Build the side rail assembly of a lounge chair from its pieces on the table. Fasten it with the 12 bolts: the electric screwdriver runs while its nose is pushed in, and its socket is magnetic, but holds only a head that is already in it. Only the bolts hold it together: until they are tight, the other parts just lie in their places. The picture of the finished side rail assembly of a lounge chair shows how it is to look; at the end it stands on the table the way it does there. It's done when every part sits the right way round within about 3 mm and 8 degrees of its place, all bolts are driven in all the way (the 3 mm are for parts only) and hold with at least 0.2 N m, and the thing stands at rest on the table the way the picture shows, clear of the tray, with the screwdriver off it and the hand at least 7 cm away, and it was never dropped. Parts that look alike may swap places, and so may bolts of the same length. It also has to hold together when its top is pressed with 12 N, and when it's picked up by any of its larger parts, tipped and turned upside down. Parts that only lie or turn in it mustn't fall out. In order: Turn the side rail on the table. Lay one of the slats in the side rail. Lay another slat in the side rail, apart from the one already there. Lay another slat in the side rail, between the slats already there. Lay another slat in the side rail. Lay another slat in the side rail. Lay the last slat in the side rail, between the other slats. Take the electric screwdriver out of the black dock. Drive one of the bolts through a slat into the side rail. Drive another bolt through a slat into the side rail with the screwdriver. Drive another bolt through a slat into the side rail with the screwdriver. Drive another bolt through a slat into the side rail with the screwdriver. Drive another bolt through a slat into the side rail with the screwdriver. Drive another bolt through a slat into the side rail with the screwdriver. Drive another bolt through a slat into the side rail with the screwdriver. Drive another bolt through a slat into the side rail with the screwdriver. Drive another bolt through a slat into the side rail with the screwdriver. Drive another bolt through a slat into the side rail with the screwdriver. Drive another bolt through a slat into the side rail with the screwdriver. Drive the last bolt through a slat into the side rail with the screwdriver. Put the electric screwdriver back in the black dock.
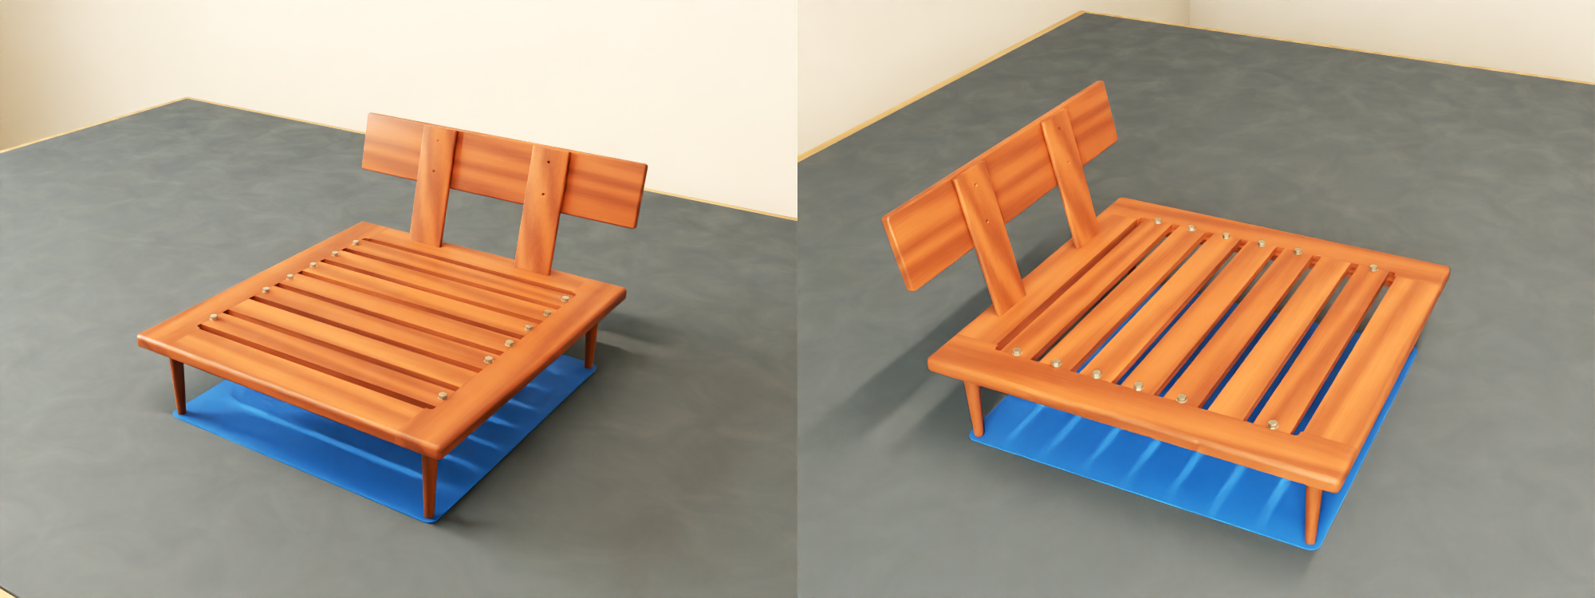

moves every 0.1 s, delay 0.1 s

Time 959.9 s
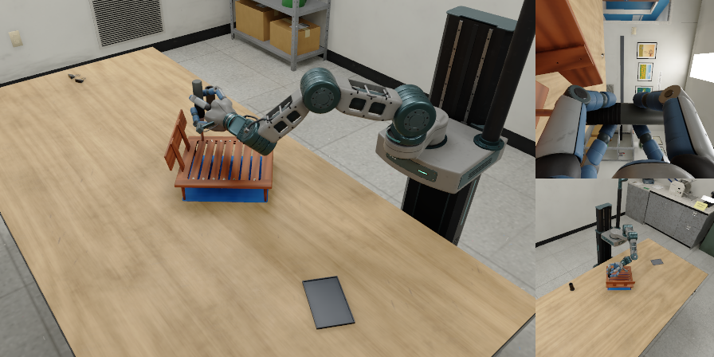C537 R441688603433500574552429547042t500470656i530500656m500531656r469500657e531646540

R500492501i461496475m498461476r541496473
R500493501i461496475m498461476r541496473
Ri461496475m498461476r541496473
R500499500i461495475m498461476r541496473
